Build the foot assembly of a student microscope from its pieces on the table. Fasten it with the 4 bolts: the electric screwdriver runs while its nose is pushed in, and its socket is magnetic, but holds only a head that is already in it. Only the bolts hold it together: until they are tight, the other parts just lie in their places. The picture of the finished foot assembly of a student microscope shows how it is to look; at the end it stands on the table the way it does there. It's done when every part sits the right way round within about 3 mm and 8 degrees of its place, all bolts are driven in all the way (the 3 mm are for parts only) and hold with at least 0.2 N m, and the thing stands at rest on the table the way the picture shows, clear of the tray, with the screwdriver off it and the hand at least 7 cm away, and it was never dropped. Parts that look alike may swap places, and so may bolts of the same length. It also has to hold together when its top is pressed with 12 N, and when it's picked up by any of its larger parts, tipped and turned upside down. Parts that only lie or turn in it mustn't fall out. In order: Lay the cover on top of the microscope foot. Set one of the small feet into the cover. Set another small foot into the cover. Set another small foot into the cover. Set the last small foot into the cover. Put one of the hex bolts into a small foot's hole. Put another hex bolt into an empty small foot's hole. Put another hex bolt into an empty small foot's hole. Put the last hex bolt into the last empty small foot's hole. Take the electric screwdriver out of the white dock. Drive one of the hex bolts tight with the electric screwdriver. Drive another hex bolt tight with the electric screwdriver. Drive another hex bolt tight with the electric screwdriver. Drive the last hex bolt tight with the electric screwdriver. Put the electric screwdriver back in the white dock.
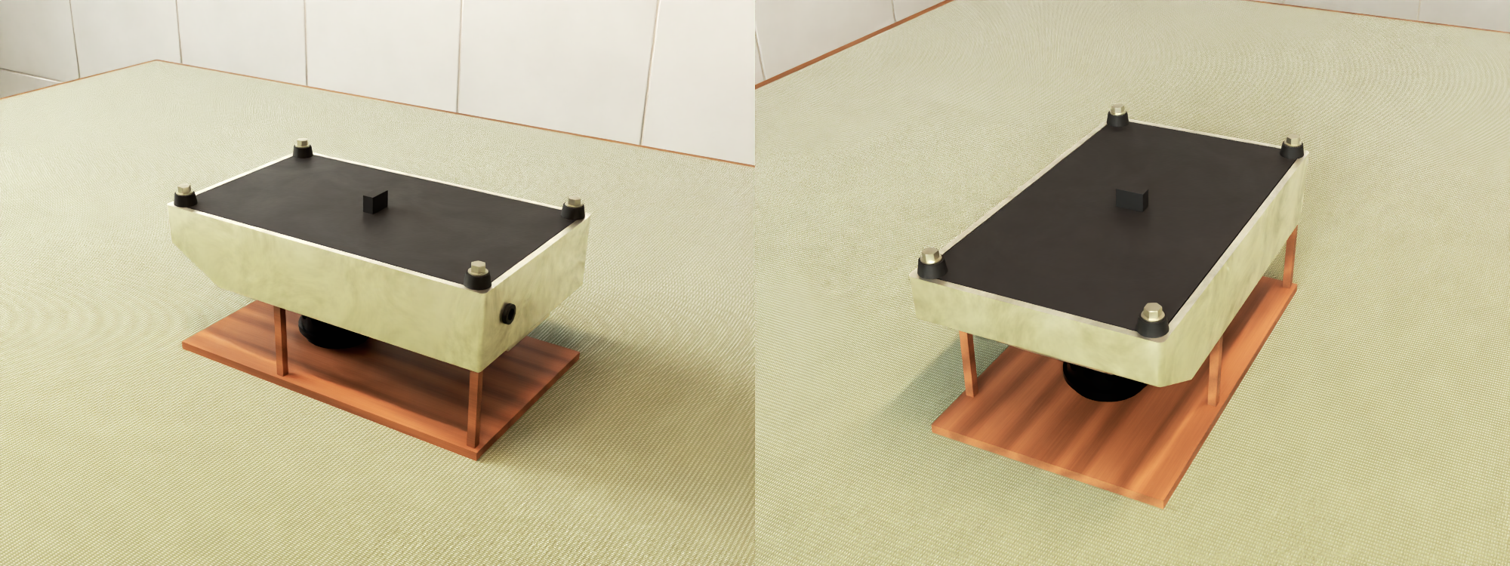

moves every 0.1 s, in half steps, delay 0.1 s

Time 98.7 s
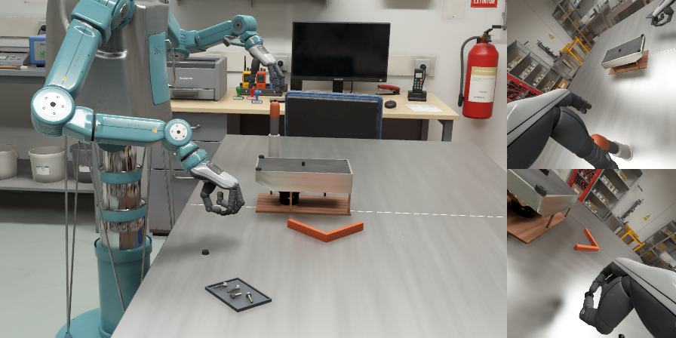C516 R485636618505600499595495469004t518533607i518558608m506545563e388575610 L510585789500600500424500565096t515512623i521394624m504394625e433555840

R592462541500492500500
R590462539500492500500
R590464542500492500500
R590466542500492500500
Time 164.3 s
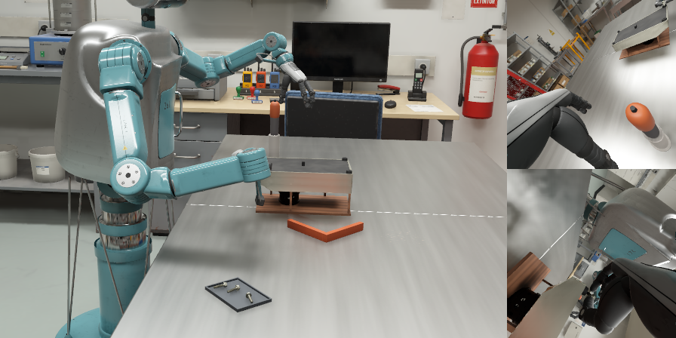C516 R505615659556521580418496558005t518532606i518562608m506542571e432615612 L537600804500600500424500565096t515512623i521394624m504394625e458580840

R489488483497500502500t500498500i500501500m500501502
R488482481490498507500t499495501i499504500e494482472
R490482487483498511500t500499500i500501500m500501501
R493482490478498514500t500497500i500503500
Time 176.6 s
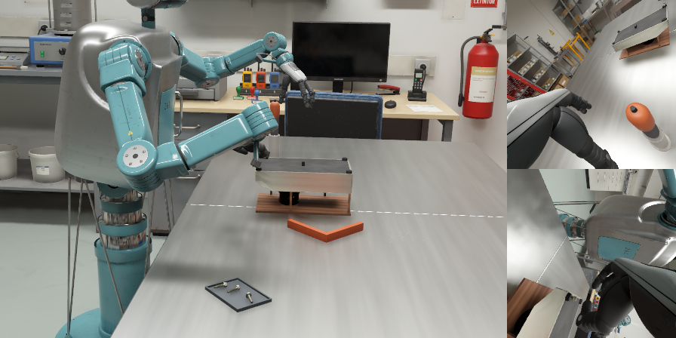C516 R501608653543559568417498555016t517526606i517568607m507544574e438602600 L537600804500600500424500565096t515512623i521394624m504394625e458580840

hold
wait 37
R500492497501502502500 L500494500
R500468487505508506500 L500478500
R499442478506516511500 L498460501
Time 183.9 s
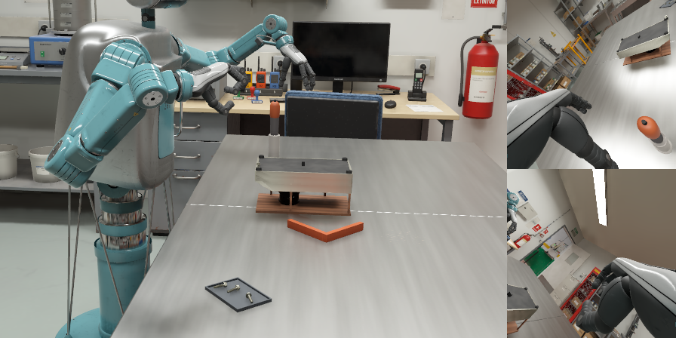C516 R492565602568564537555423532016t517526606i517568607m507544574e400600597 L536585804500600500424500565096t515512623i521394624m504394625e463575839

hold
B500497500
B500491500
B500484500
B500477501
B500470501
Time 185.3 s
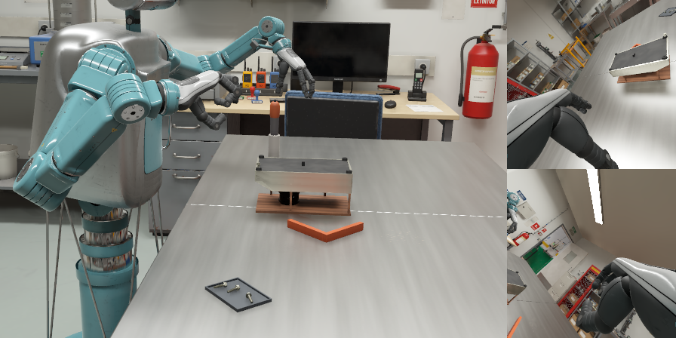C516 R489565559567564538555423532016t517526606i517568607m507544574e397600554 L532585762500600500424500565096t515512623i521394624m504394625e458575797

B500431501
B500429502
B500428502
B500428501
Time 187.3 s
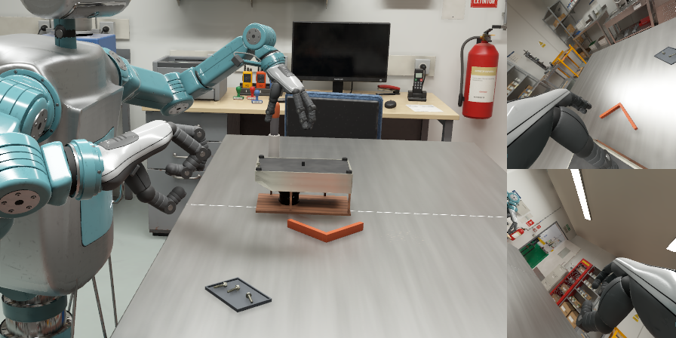C516 R480565441567563539554423533016t517526606i517568607m507544574e388600435 L520585644500600500423500564096t515512623i521394624m504394625e446575678

hold
hold
hold
hold
hold
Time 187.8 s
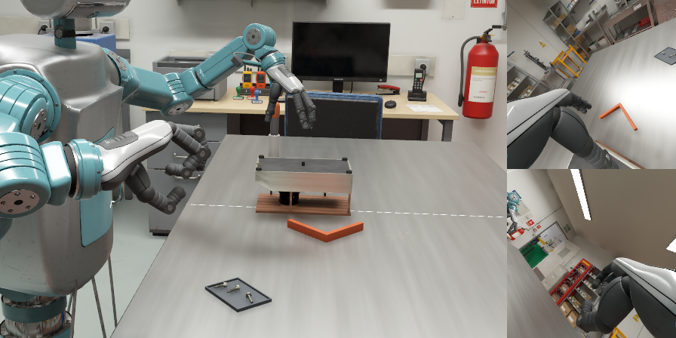C516 R481565441567564539554423533016t517526606i517568607m507544574e388600435 L520585644500600500423500564096t515512623i521394624m504394625e446575678

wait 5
Li499500500m500505500
Li497500500m500529496
Li496500500m501554477
Li495500500m502554460
Lm502534454
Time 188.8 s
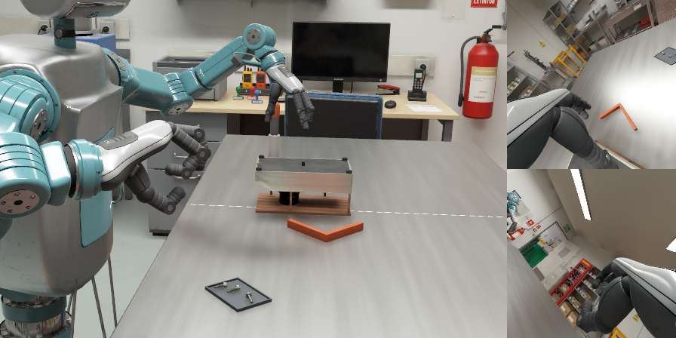C516 R481565441567564539554423533016t517526606i517568607m507544574e388600435 L520585644500600500423500564089t515512623i519394624m505422621e446575678

Lm501512469
Lm500501488
Lm500501496
hold
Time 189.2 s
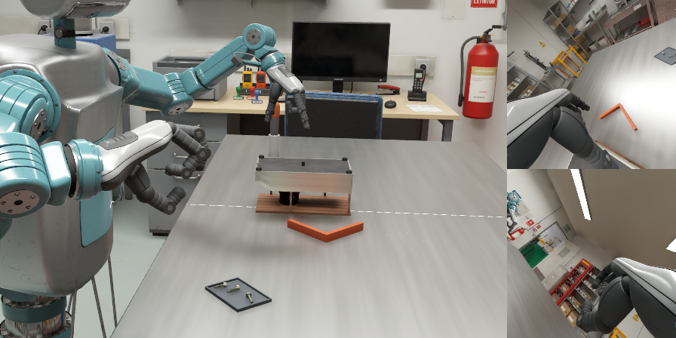C516 R481565441567564539554423533016t517526606i517568607m507544574e388600435 L520585644500600500423500564072t515512623i515395624m506456576e446575678

hold
hold
L496506485500496500500t500495502i500508502
L488516458500490500500
L483526432498482501500t500490501i500512501
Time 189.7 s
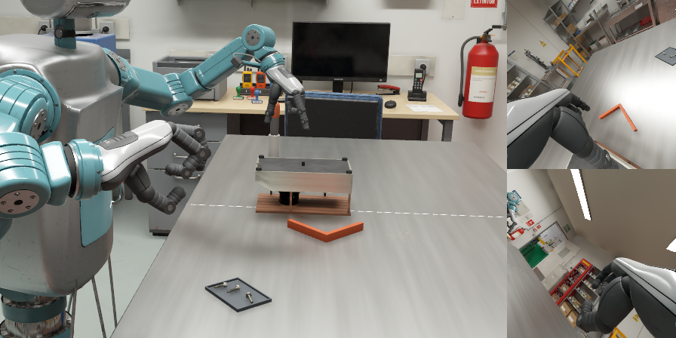C516 R481565441567564539554423533016t517526606i517568607m507544574e388600435 L520586642500600500422500562068t515510624i515398625m506457574e446575678

L480532417498478501500t500488500i500506500
L480538407498476501500t500488498i500508497
L479542400497474500500t500490493i500511489
L480542397497474500500t500489486i501514483
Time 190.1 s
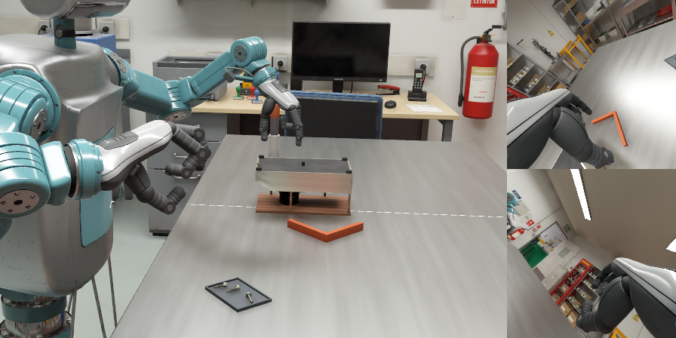C516 R481565441567564539554423533016t517526606i517568607m507544574e388600435 L516593625499600499413499549048t515496624i515410624m506457574e446579676

L479540400498474501500t501489484i501511485
L480540402498474501500t500495491i500502493
L481540399497474500500t500495494i500502498
L480538397497474500500t500494497i501504498m500500499
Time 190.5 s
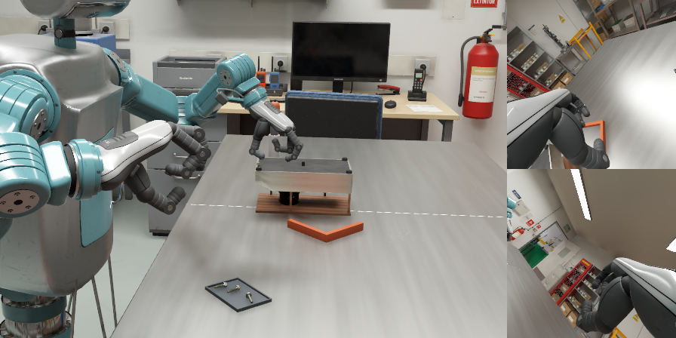C516 R481565441567564539554423533016t517526606i517568607m507544574e388600435 L511601604499600498405500531031t516485609i516422608m506457574e454588668

L480538397500474500500t501487496i502511496m500500497
L480538397500474500500t501482495i502516494
L477538397497474500500t500503500i499497501m500500501
L478538399497474500500
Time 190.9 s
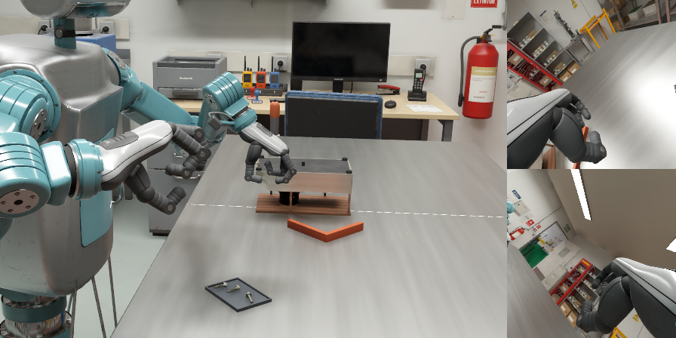C516 R481565441567564539555423533016t517526606i517568607m507544574e388600435 L507609582499600497401500513010t517471604i518435604m506457572e464598650

L476540400500474500500
L475538398500474500500t500501501i500500501e540492411
L474538397497474500500e562448430
L478538399497474500500t501496500i501505500e567430429
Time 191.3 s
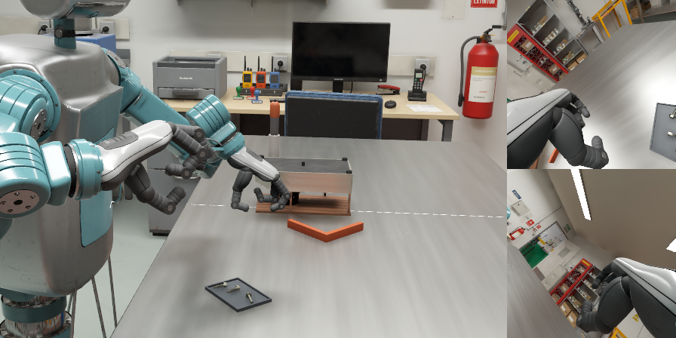C516 R481565441567564539554423533016t517526606i517568607m507544574e388600435 L502617561500600496400500494024t516480607i516426608m506457574e470603629

L478542401498474501500t501495499i501505500e550442411
L480546405498476501500t501495500i501505500e530458401
L484552409497478500500t500497500i500505500e516470405
L490556427497482500500t500493500i500505500e502484423
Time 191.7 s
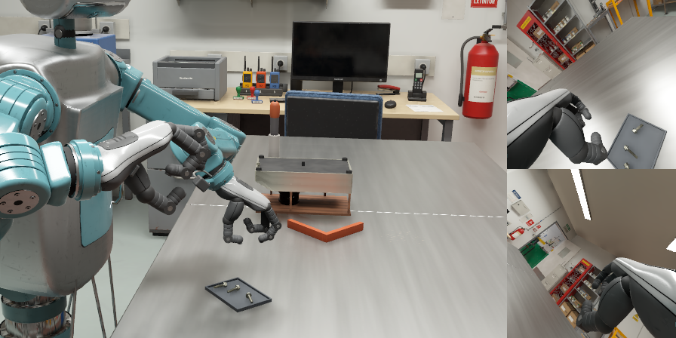C516 R481565441567564539555423533016t517526606i517568607m507544574e388600435 L498627540501600496403500476016t517475606i518432608m506457574e481591611

L495556451497488500500t500492500i500505500
L499542473i501505500
L502522489t501500500
Lt500501500
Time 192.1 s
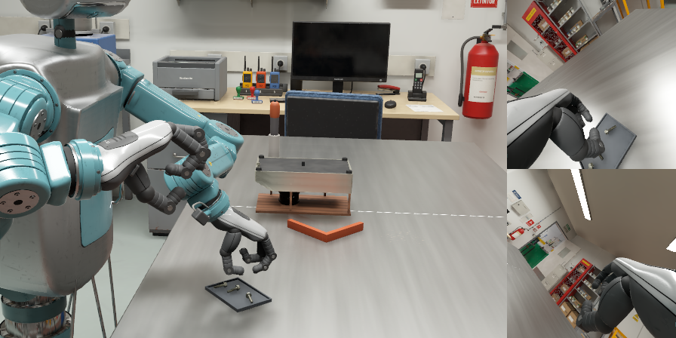C516 R481565441567564539554423533016t517526606i517568607m507544574e388600435 L497637531502600495405500468005t517467607i518438608m506457574e480590598

L500500500t500500499
Lt500501499i500502499
Lt501495497i501507497m500500498
Lt501491496i502510495m500500497
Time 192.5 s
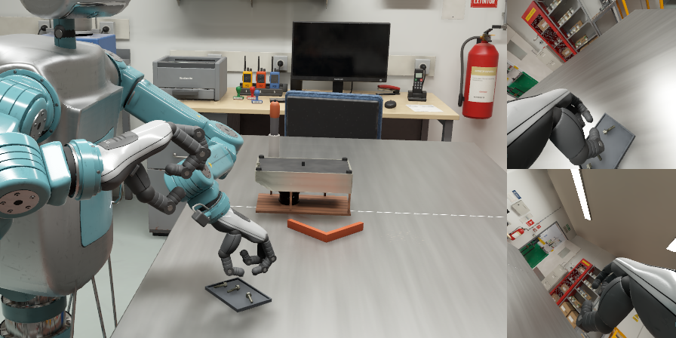C516 R481565441567564539554423533016t517526606i517568607m507544574e388600435 L497637531502600495405500469005t518468606i518439607m506457574e480591598

Lm500500497
Lt500502502i499495503m500500502
Lm500500502
hold
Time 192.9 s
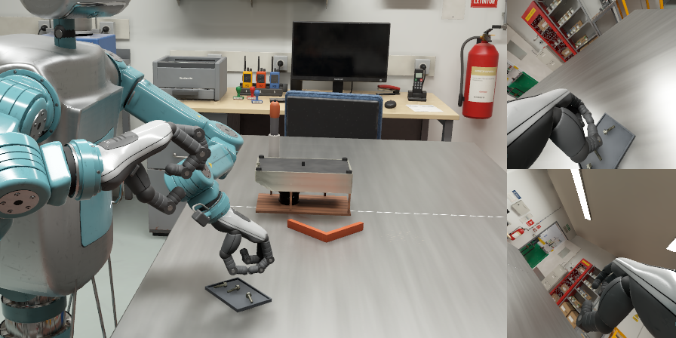C516 R481565441567564539554423533016t517526606i517568607m507544574e388600435 L497637531502600494405500469000t518463604i519444606m506457573e480591598

Lm500499501
hold
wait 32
L500506497
L502520493500502500500
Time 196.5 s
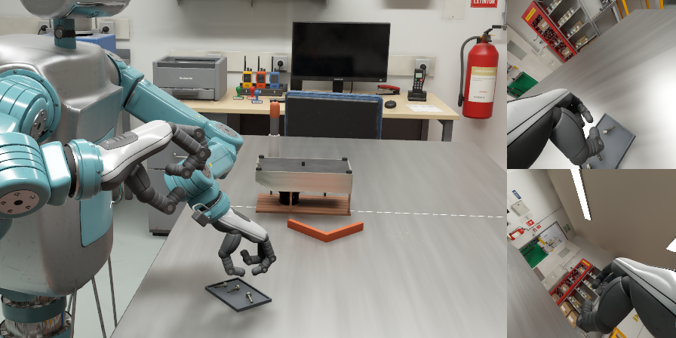C516 R481565441567564539554423533016t517526606i517568607m507544574e388600435 L497637531502600494405500469004t518467606i518439608m506456574e480591598

L504532489501504502500
L504534489501506502500
L503532490e496504495
L501526494499502498500
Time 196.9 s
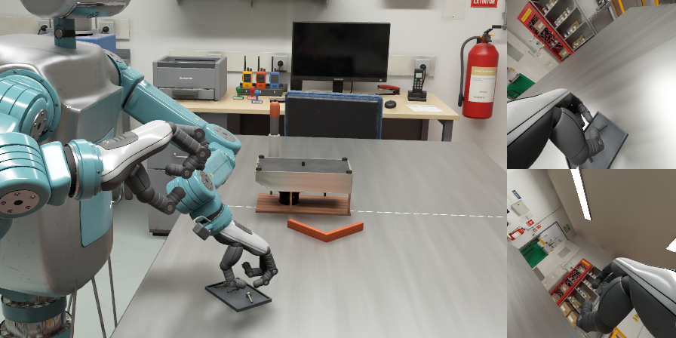C516 R481565441567564539554423533016t517526606i517568607m507544574e388600435 L498643529501600495404499472004t518467606i518439608m506456574e478592597

L500522497499502498500
L502520499
L502516499
hold
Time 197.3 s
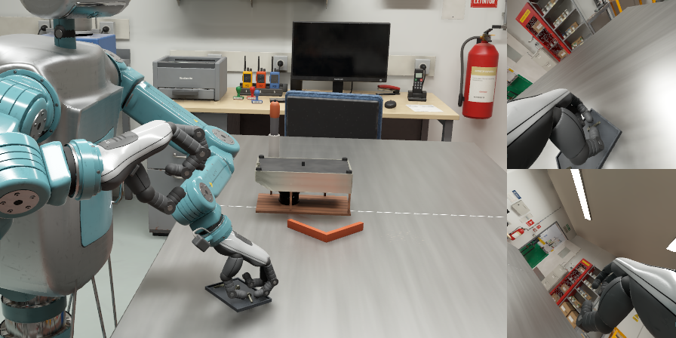C516 R481565441567564539554423533016t517526606i517568607m507544574e388600435 L498648528501600495404500473004t518467606i518439608m506456574e478593597

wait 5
Lt500498500i500503500
Li500502499
Lt500496499i501504498m500500497
L500502500t500495497i501505497
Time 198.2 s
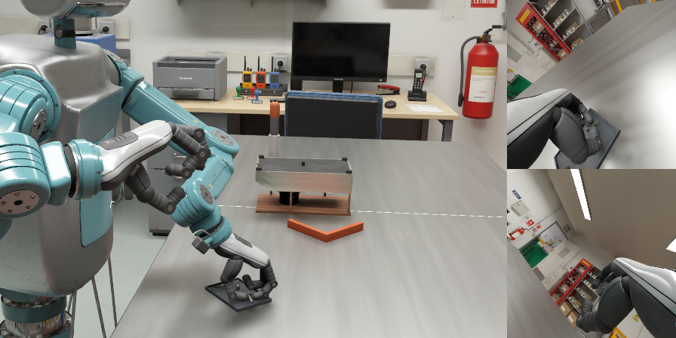C516 R481565441567564539554423533016t517526606i517568607m507544574e388600435 L498648528501600495404500473002t518465606i518441608m506456574e477594597

Lt500495498m500500497
Li500503499m500500497
L500502500i500502500m500500497
Lt500498500m500500497
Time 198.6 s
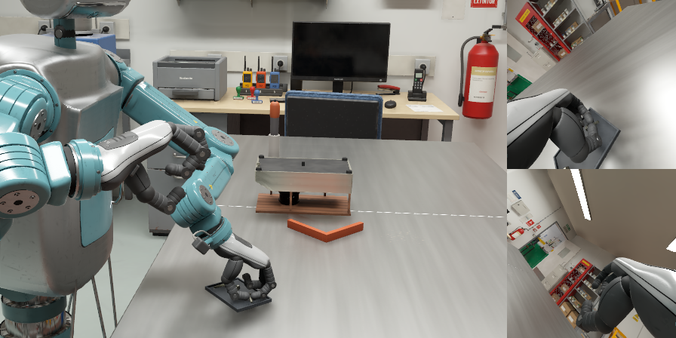C516 R481565441567564539554423533016t517526606i517568607m507544574e388600435 L498648528501600495404500473000t518461604i519445606m506456570e477594597

Li500503499m500500497
Lt500497499m500500497
Lm500500497
Lm500500497
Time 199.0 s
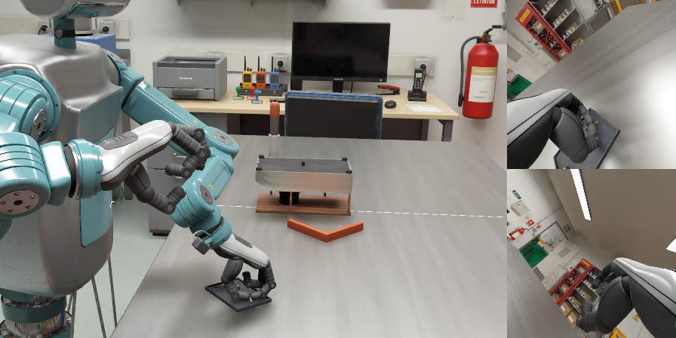C516 R480565441567564539554423533016t517526606i517568607m507544574e388600435 L498648528502600495404500473000t518461604i519446606m506456566e477594597

Lm500500497
Lm500499498
hold
Lm500499499
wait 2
Li500503499
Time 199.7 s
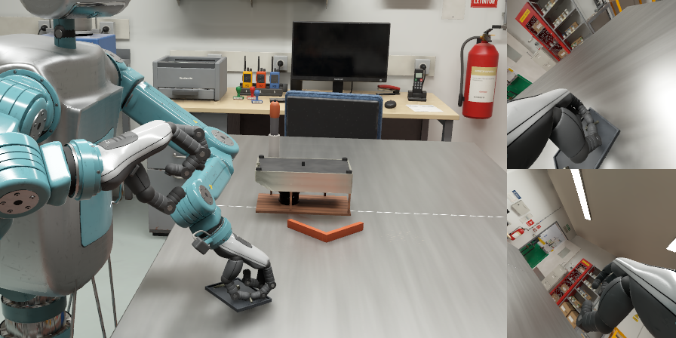C516 R480565441567564539554423533016t517526606i517568607m507544574e388600435 L498648528502600495404500473000t518461604i519446606m506455563e477594597

hold
hold
Lt500497499
hold
hold
hold
hold
Li501504499
hold
hold
Lt500496499
hold
hold
hold
hold
hold
hold
hold
hold
hold
Lt501496499
hold
Li500504498
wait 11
L500500500
L500494500
L500482500
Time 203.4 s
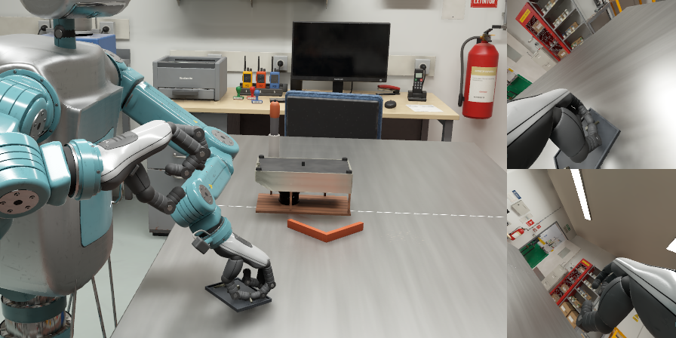C516 R480565441567564539554423533016t517526606i517568607m507544574e388600435 L498648528502600495404500473000t518460605i519446607m506455562e477594597

L501468502
L500458503i501505497
L501452502
L502456499
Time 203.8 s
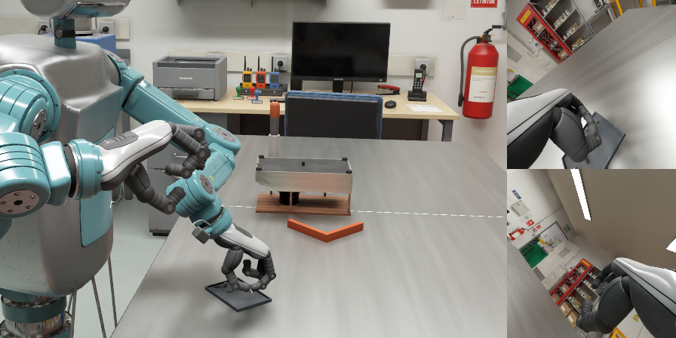C516 R481565441567564539554423533016t517526606i517568607m507544574e388600435 L498642529501600495404500473000t518460606i519446607m506455562e479592597

L502474499
hold
L500500500
hold
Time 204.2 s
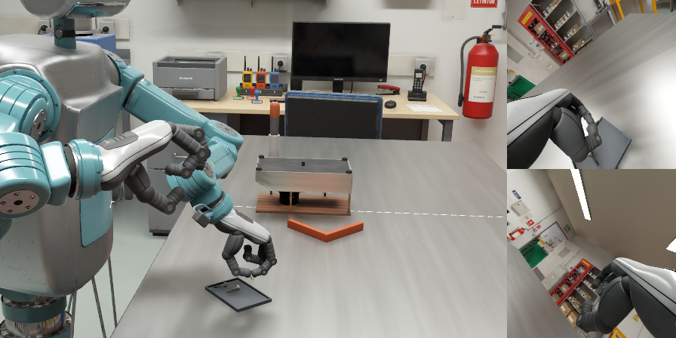C516 R481565441567564539554423533016t517526606i517568607m507544574e388600435 L498636528501600495404500473000t518460606i519446607m506455562e480590597

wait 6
Lt500496498
hold
hold
hold
hold
L510486507503500500500
L526466521504502499500e517472515
L541444534507502500500
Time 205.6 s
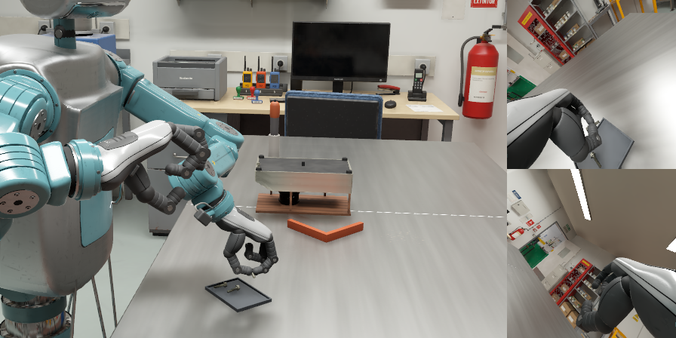C516 R480565441567564539554423533016t517526606i517568607m507544574e388600435 L500635529501600496404500473000t518460606i519446607m506455562e480589597

L550428542509504498500e534436532
L552420546512504499500e540410535
L554416547512504499500e537388535
L553418550512504499500e528382537
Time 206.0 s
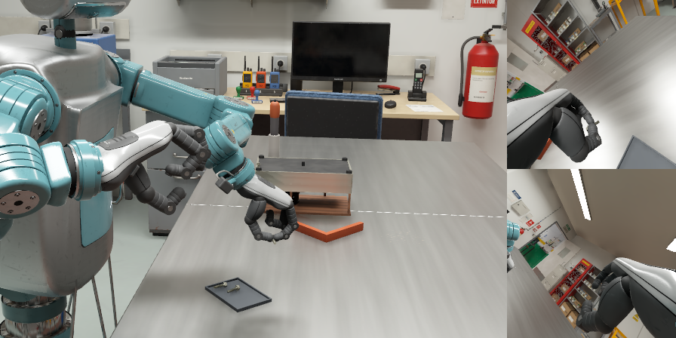C516 R481565441567564539554423533016t517526606i517568607m507544574e388600435 L510620538503600502403503475000t518460606i519446607m506455562e487576603

L552422556512504499500e517398542
L556428560513504497500
L559432561514504499500
L559438563514504499500
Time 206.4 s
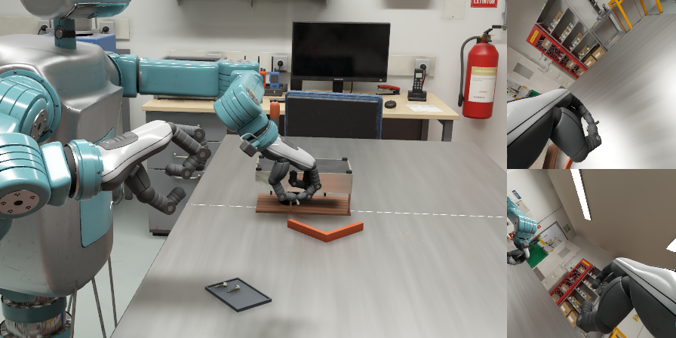C516 R481565441567564539554423533016t517526606i517568607m507544574e388600435 L521604550505599511402507479000t518460606i519446607m506455562e491556612

L556446570517504499500
L557454578517506499500e492462546
L559462581517506499500
L559468583517506499500
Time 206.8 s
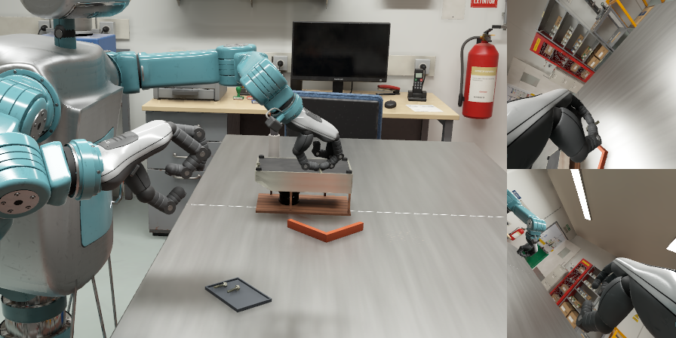C516 R481564441567563539554423533016t517526606i517568607m507544574e388600435 L533593566505597522402509484000t518460606i519446607m506455562e490548621

L557476585520506500500
L554484587521506501500
L551492590521508501500e487488543
L549502594518508501500
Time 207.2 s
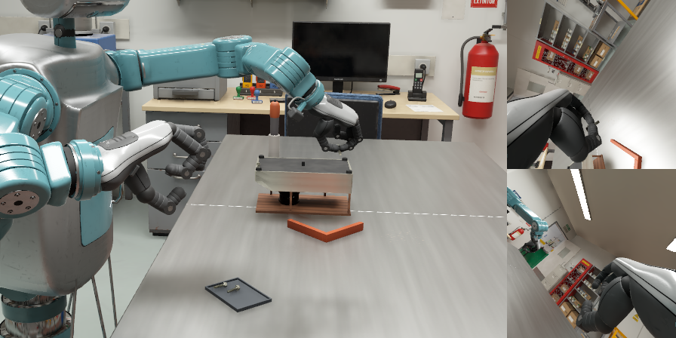C516 R481565441567564539554423533016t517526606i517568607m507544574e388600435 L545588584506593536401510489000t518460606i519446607m506455562e488544630

L547506595518506501500
L544510597520506503500
L541512600520508503500
L538514602521508501500
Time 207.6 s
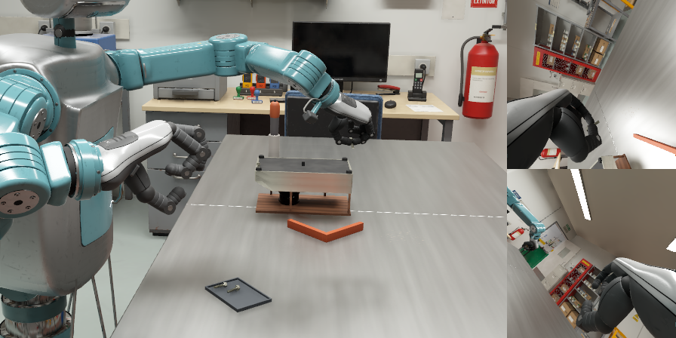C516 R481565441567564539554423533016t517526606i517568607m507544574e388600435 L555590605506588548401509496000t518460606i519446607m506455562e485544639

L533518603520506503500
L525524602521506504500
L516530601519508505500
L510536598519508505500e478512540
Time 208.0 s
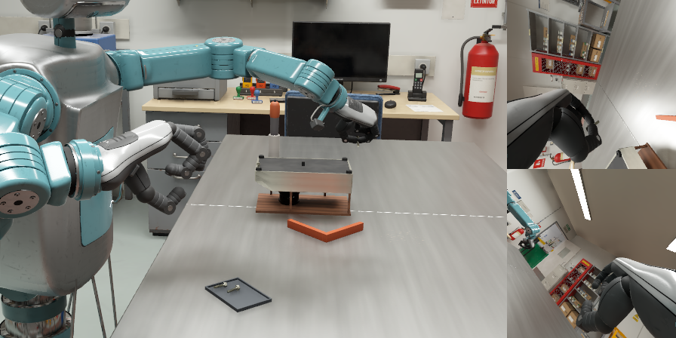C516 R481565441567564539554423533016t517526606i517568607m507544574e388600435 L561593626507580560400507502000t518460606i519446607m506455562e482547647

L504544600518506507500
L500552596516506505500
L496562591514504505500
L496562571511504504500
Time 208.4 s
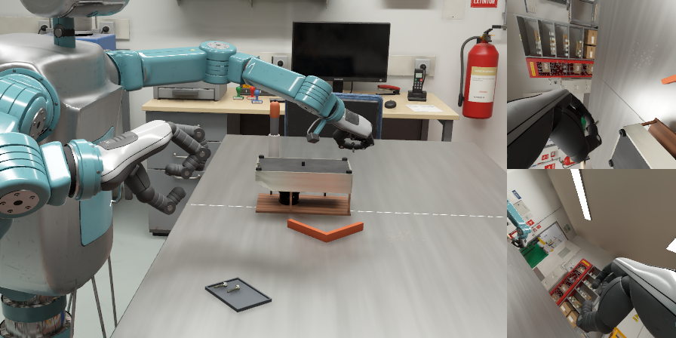C516 R481565441567564539554423533016t517526606i517568607m507544574e388599435 L562603647506572569400502507000t518460605i519446607m506455562e477551655

L498556547
L498540524e498510504
L499520508
hold
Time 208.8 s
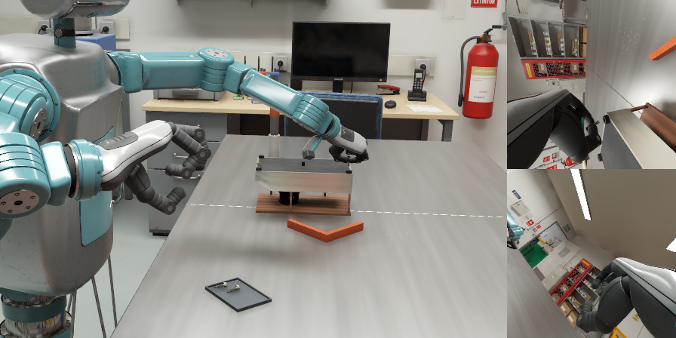C516 R481565441567564539554423533016t517526606i517568607m507544574e388600435 L561613656506570572400500508000t518460605i519446607m506455562e475555659

L502500499500500500500
L500500500
hold
Li501506496
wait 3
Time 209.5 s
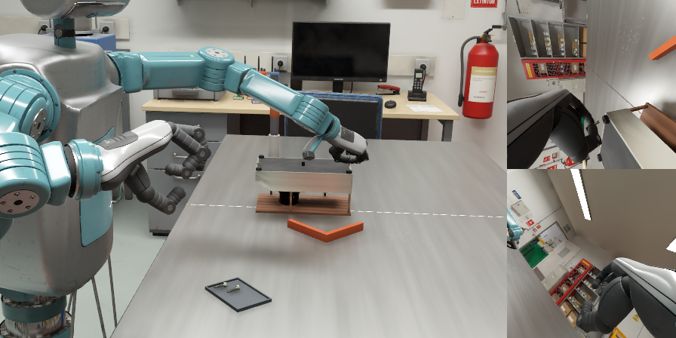C516 R481565441567564539554423533016t517526606i517568607m507544574e388600435 L561613656506570572400500509000t518460606i519446607m506455562e475555659

hold
L501504502498498497500t499496499
L502508503496496495500
L501510502
L500508500499500498500
L500508500t500496498
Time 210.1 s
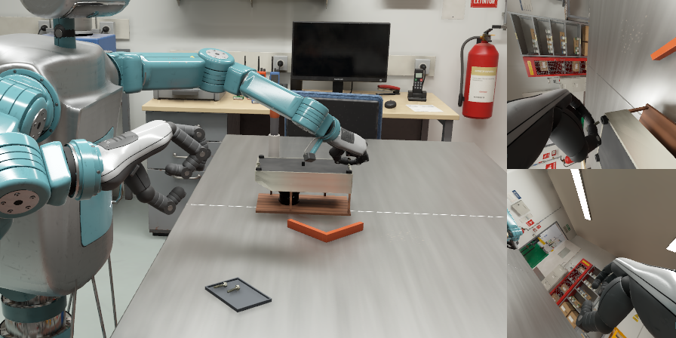C516 R481565441567564539554423533016t517526606i517568607m507544574e388600435 L562614657506571571400502507000t518460606i519446607m506455562e475556659

L500506500
L502504499
L502502499
L501502502
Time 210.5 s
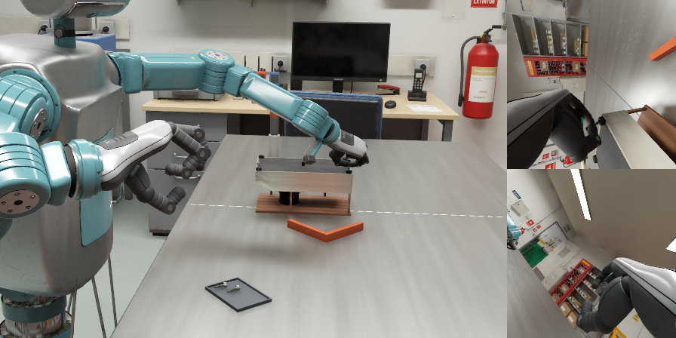C516 R481565441567564539554423533016t517526606i517568607m507544574e388600435 L562616656507571570400503507000t518460606i519446607m506455562e475557658

L500502503
L500502503
L500502503
L501502502509500498500
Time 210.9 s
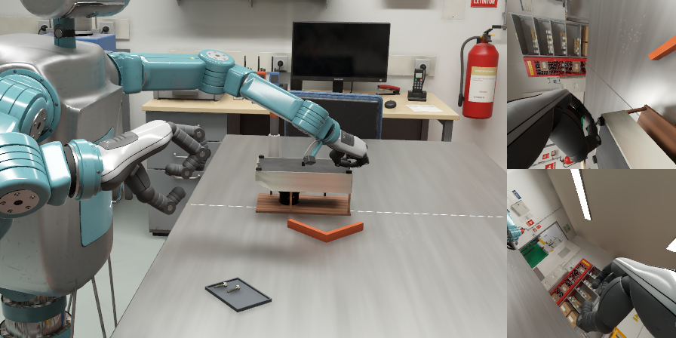C516 R481565441567564539554423533016t517526606i517568607m507544574e388600435 L562616657507571570400503507000t518460606i519446607m506455562e475557658

L502500499519500498500
L501500494529500498500
L499500496533500497500
L498502494533500497500
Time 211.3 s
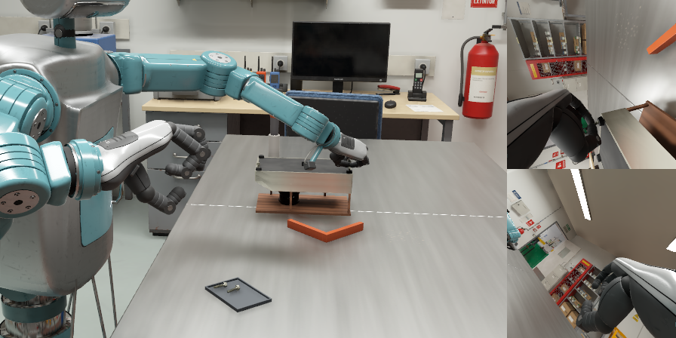C516 R481565441567564539554423533016t517526606i517568607m507544574e388600435 L562616657508562578400503507000t517460606i519446607m507455562e476558656

L498502494533500497500i501505497
L500500493533500497500
L500500493533500497500
L501502494532500496500e517512467
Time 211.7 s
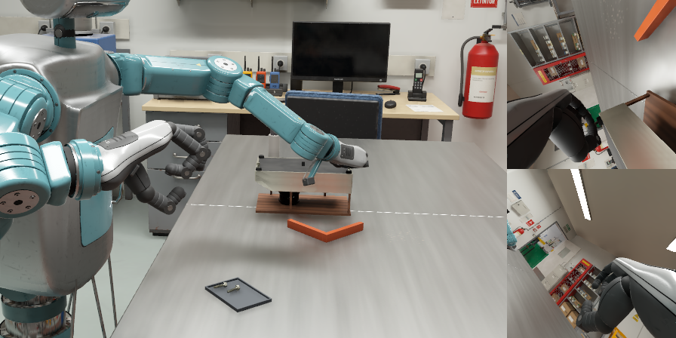C516 R481565441567564539554423533016t517526606i517568607m507544574e388600435 L562615656509542591400503508000t517460606i519447607m507455562e480561650

L499504496529500498500
L499504496519500498500
L500506497t501496498
hold
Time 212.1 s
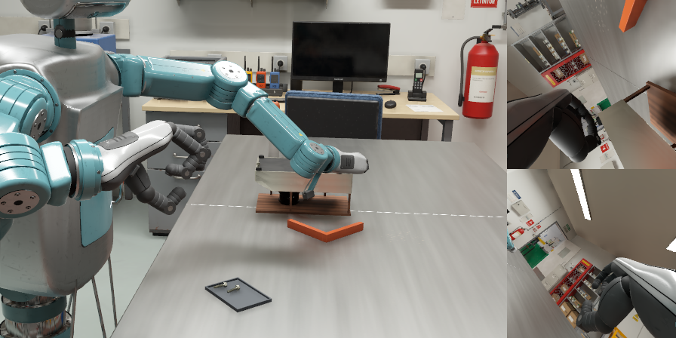C516 R481565441567564539554423533016t517526606i517568607m507544574e388600435 L562615655509523597400503509000t517460606i519447607m507455562e483564645

hold
hold
hold
Li501504498
